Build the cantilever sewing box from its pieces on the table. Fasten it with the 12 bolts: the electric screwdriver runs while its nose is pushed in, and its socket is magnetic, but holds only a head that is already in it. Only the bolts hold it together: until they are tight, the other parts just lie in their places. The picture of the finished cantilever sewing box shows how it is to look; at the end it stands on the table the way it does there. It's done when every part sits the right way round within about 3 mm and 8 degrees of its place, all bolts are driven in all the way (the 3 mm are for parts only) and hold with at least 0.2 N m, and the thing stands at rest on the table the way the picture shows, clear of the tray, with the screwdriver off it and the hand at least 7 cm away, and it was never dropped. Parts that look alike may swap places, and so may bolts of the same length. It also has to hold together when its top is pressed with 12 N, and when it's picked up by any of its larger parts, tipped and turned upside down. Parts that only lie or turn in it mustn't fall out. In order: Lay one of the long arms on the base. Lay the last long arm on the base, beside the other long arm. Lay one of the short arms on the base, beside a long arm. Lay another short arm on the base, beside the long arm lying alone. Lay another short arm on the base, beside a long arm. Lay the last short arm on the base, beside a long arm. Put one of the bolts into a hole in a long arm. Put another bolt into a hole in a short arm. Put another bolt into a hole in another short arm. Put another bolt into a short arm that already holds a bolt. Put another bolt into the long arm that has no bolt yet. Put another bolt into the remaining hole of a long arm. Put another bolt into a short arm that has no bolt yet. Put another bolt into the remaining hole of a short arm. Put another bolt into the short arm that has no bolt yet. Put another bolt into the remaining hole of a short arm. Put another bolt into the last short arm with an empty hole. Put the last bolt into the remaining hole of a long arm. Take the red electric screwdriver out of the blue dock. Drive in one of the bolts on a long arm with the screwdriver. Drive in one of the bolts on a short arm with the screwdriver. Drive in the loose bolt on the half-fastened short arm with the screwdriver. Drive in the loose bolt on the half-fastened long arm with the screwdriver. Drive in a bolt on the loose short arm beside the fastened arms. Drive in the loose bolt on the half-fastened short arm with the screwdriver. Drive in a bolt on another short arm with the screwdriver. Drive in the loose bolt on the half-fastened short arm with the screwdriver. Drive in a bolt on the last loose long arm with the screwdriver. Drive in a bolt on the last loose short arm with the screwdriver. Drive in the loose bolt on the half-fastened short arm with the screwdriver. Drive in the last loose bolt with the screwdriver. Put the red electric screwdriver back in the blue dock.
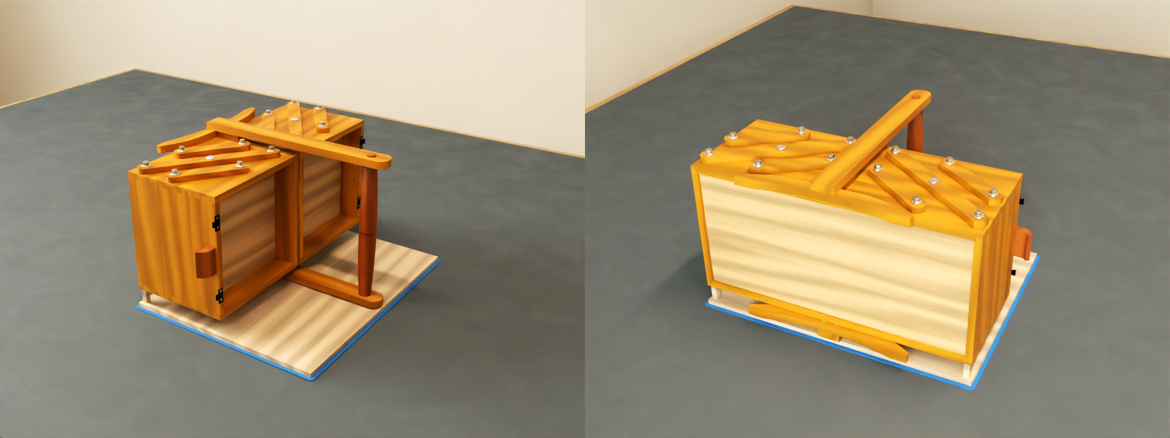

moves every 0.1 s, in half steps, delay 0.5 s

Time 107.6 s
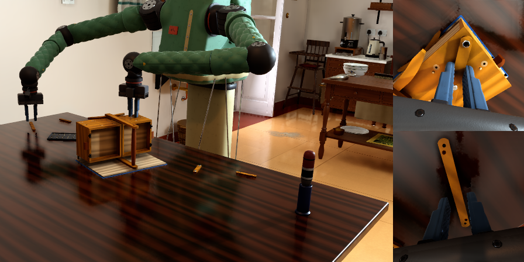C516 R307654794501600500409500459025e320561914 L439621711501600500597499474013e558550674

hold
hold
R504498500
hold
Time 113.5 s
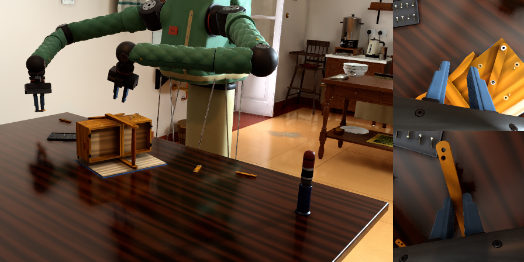C516 R323636778514596474417497445013e319557917 L423603713479588543592532480026e560553674

R561440436449484494500 L433458510556500531500
R561438438447486496500 L433460512552500530500
R563438438447486496500 L433460514545500525500
R565440438447488496500e512568464 L444468519528498517500e428568537
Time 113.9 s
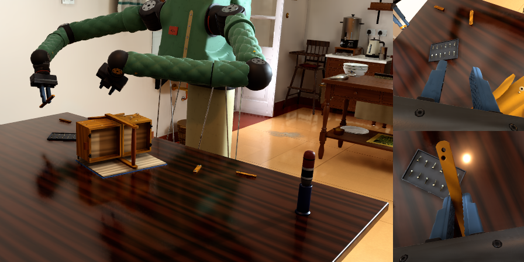C516 R336622766527580447426483435013e321558921 L409594714463557573583556498033e556567678

R565440436447490498500 L458476521513498508500e439552530
R569438435445494499500 L480484515
R569440437447496498500
R565444440454498500500
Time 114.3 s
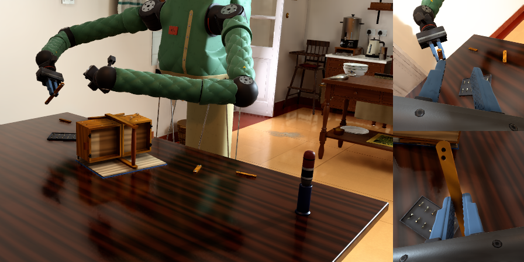C516 R348609753538556426433462436013e322563919 L394586716455516588568569522036e544585684

R563448440462498501500
R554456443476500501500
R541466453488500499500
R525480475
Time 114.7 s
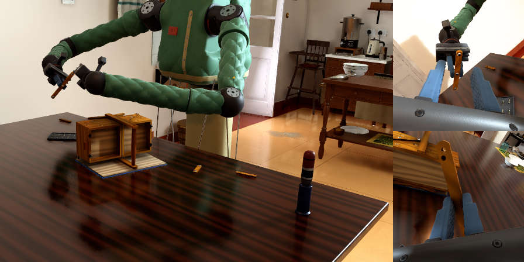C516 R361597739545525414436442450013e326579913 L384581720454501589563571532036e534595690

R511492493
hold
hold
hold
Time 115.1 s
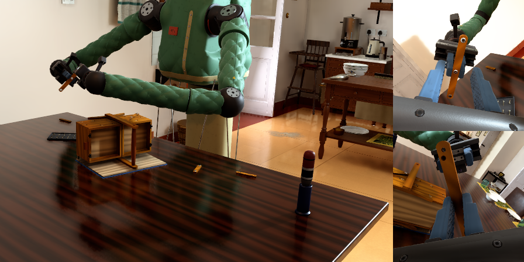C516 R373586727546502411437430466013e334599901 L384581720454501589563571532036e534595690

hold
hold
hold
hold
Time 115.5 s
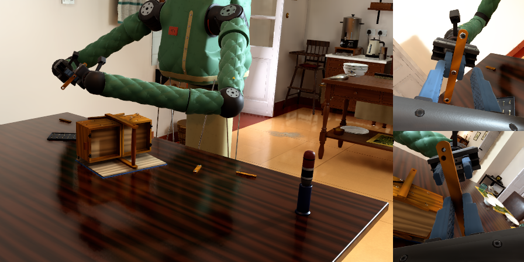C516 R376584724547500412437430467013e334600897 L384581720454501589563571532036e534595690

hold
hold
hold
hold
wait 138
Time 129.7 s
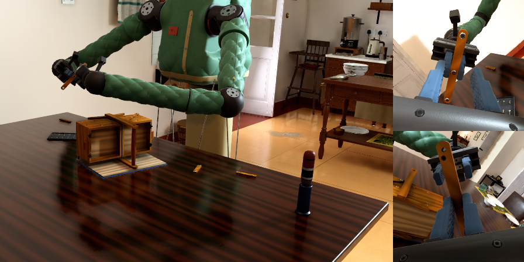C516 R376584724547500412437430467013e334600897 L384581720454501589563571532036e534595690

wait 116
L500496504500502500491
L492496515498504498500
L483494528494506497488
L484494534494508497500
L488496534496506497500
L491498525
L496496515
L501496508
hold
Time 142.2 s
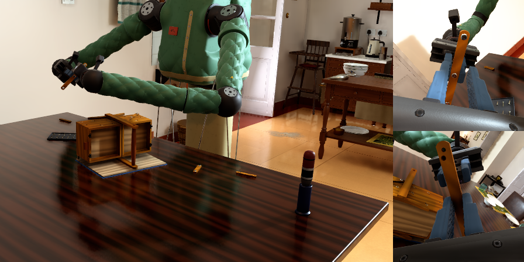C516 R376584724547500412437430467013e334600897 L382580722456503590565571529024e531594689

hold
L502498500500500500476
hold
hold
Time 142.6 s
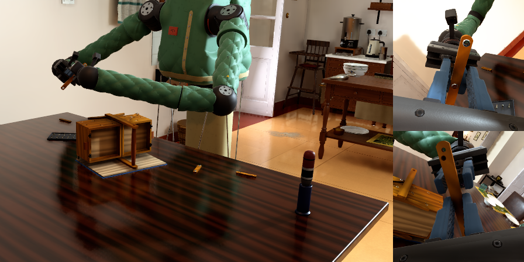C516 R376584724547500412437430467013e334599897 L379580728459506591567570526024e527593690

hold
hold
hold
hold
hold
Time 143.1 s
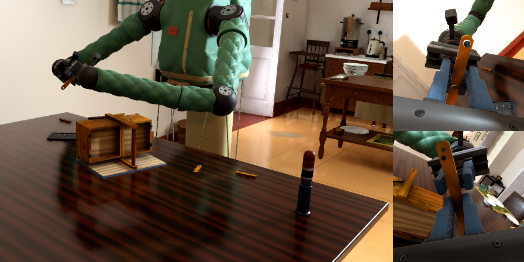C516 R376584724547500412437430467013e334599897 L379580728459506591567570526018e527593690

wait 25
R504498500500500502515
hold
hold
hold
R501496506
R493498525
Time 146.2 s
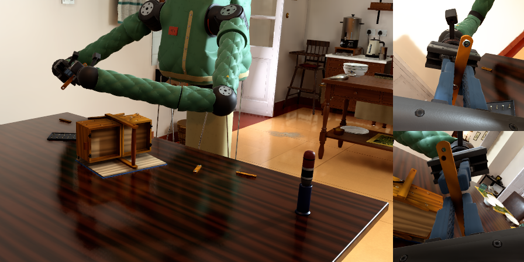C516 R376584724546500411437430467013e334600897 L379580728458506591567570526013e527593690

R483502546502500500500 L506498497
R476512567508500503500 L516506482498500500500
R470522582517500506500 L528514464492502501500
R470532588529500511500 L538522451473504507500
R470540588538502514505e452366568 L544528446453506512500e523450471
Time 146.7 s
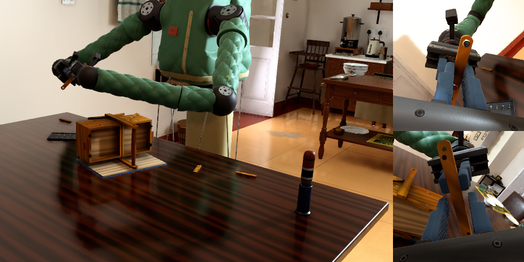C516 R376584724546500411437429467028e333599897 L379580728459506591567570526013e527593690

R468540588542502515500 L544528446439508513500
R471544590544502515503 L544528446433512512500
R474544588544502515500 L541528453435518510500
R476546585544502515500 L539530453435522510500
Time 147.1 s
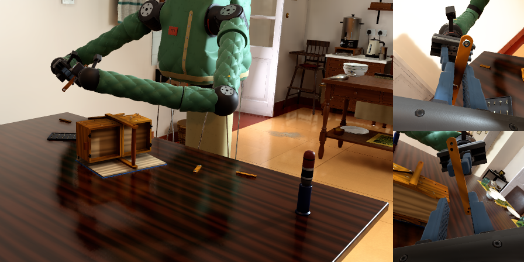C516 R371587737546506412439430463028e333593911 L382582724459508591567571524013e530593689

R476548585544504517500 L538530451434526508500
R478550583542504517500 L537530455436528506500e500444480
R480550583544504517500 L537530455438530503500
R478552585544504517503 L537532455440534501500
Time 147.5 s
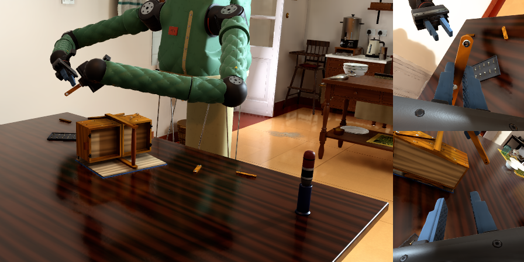C516 R364597756543536417444438444033e325564927 L390589713462540584560580489013e536581682

R480552581542504517500 L537534457441536497500
R475554580542506517500 L537534457441538493500
R477554579543506519500 L537532455442540489500
R479554577543506519500 L535534457450538486500
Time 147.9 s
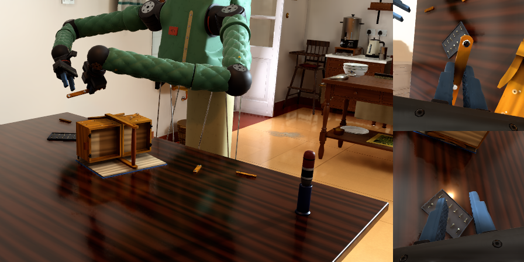C516 R359608774535564432449452429031e325551936 L398596703472572563549568445013e539570678

R479556579543506519500 L535540457456534487500e485472494
R479556577541506519500 L534542462466526488500
R483560575538506518500 L527540473481514492500
R486562570534506516500 L518534486
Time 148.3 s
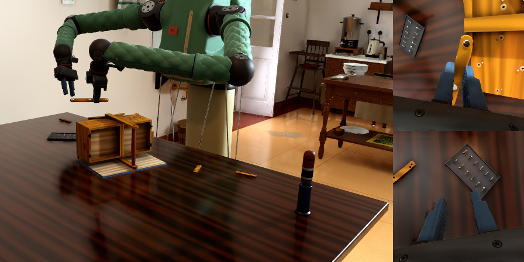C516 R353619791524586454450470418034e326546940 L405603693486594532529535411013e540560675

R491564560524504513500 L509520495
R493558543513502508500
R497550529506500503500
R498534514 L502496502
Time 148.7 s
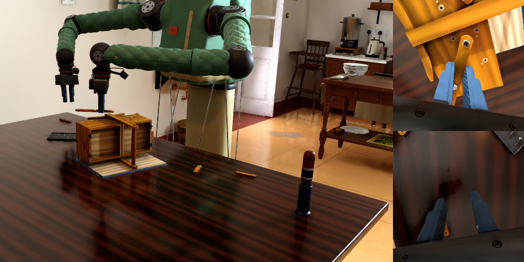C516 R348632808510598481449489415034e326546940 L412612684499600502507502400013e539554673

R501518506
hold
hold
hold
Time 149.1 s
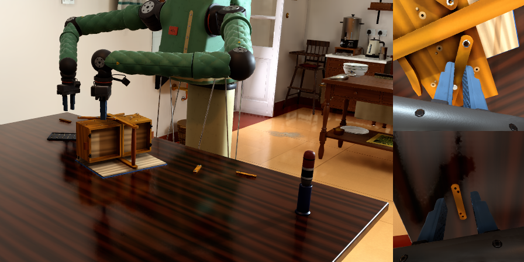C516 R345646821501600499447499415034e327549940 L414617681500600499506499400013e540555674

hold
hold
hold
hold
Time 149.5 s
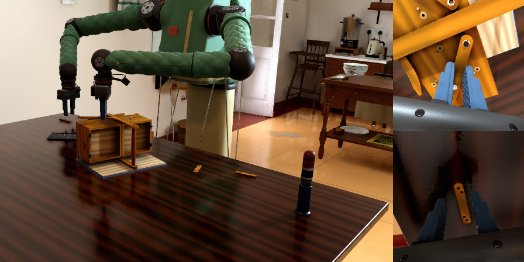C516 R344651823501600500447500415034e327551940 L414617682500600500506500400013e540555674

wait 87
L504500500
L504508500500500502500
L504514502
L504512502498500502500
L502508502
L502504502
L502504500
L504504500
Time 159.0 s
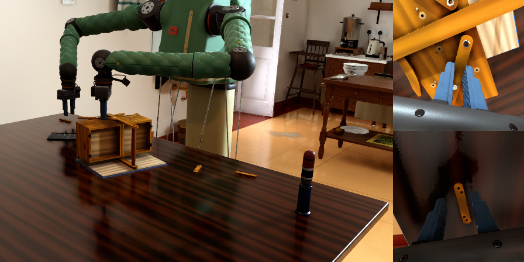C516 R344651823501600500447500415034e327551940 L414617681500600500506500400013e541556674

hold
hold
L504498502
L504500503
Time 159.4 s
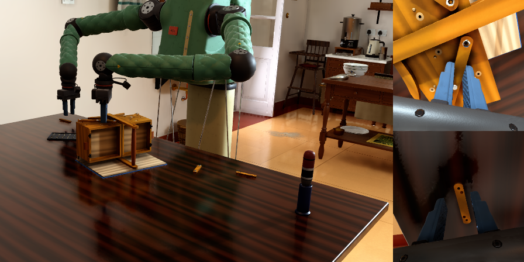C516 R344651823500600500447500415034e327551940 L414620682499600499506499400013e541557674

hold
L502502504
hold
hold
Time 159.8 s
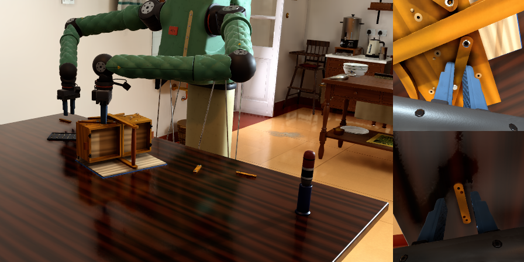C516 R344651823500600500447500415034e327551940 L414621682499600499506499400013e541558674

L502504502502500502500
hold
L504502502
hold
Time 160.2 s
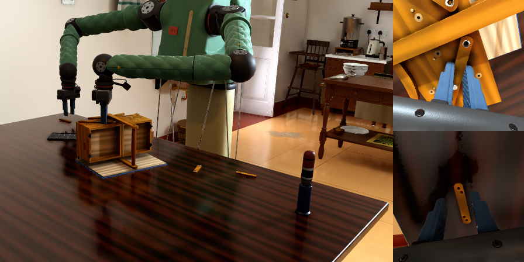C516 R344651823500600500447500415034e327551940 L414621682499600498505498400013e541558674

hold
hold
hold
hold
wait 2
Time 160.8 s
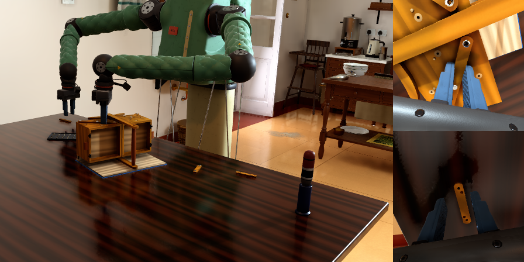C516 R344651823500600500447500415034e327551940 L414621682499600499505499400013e541558674

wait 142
R502498500500500500491
R502512500
R502534500
R502544500
R502536500e496522480
R502520500
hold
hold
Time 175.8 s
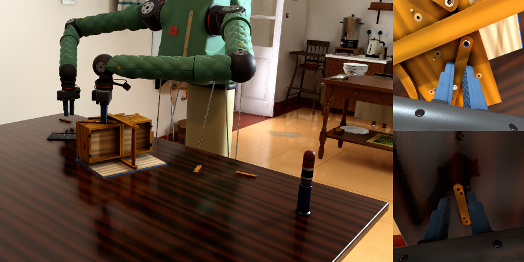C516 R344653823501600500447500415025e327551940 L414621682499600499505499400013e541558674

R502496502500500500475
hold
hold
hold
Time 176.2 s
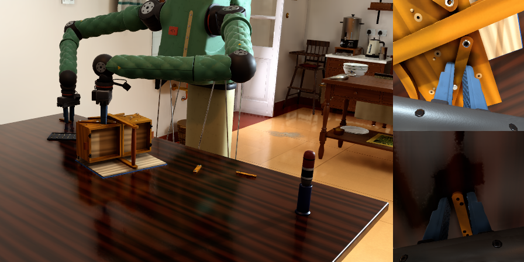C516 R344660822501600500447500415025e327554938 L414621682499600499505499400013e541558674

hold
hold
hold
hold
hold
